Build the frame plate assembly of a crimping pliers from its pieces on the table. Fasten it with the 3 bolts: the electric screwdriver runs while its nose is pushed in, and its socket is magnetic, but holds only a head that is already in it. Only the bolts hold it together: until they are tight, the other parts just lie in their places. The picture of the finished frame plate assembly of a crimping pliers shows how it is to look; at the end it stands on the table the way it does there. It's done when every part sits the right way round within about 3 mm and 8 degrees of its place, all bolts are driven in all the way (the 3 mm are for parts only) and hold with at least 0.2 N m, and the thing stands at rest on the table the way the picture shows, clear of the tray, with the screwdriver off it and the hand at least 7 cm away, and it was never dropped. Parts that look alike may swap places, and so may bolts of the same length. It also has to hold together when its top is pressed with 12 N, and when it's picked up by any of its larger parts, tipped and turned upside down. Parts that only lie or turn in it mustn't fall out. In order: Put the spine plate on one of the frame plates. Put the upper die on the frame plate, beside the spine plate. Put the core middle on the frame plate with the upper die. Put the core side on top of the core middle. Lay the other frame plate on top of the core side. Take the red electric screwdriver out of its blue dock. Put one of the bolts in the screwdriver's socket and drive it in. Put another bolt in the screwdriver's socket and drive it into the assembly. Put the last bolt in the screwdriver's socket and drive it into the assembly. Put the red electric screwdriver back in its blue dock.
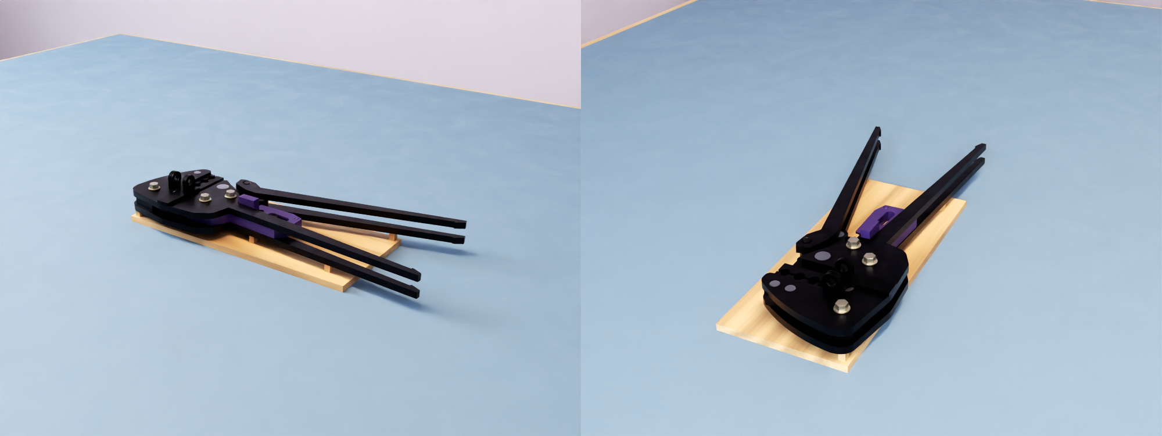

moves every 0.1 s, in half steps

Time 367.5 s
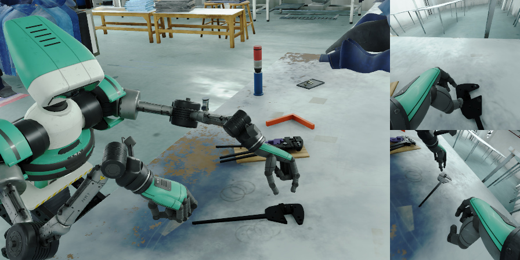C526 R473648448499599512600500504012t517528606i518566608m506543574r490540566l478539559e387655446 L546664491505589454401499487019t515477624i515429625m506456574r490459566l479461559e478640583

L506538503
L502518504
hold
hold
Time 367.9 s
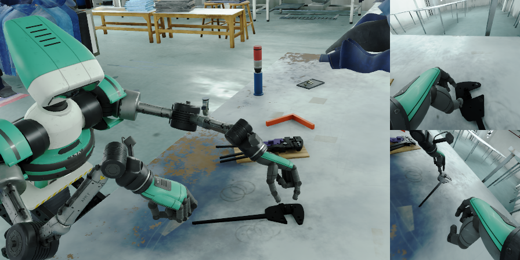C526 R473648448499599512600500504012t517528606i518566608m506543574r490540566l478539559e387655446 L547669491506588453401500487019t515477624i515429625m506456574r490459566l479461559e477643583

L500500500
hold
hold
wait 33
L500500498
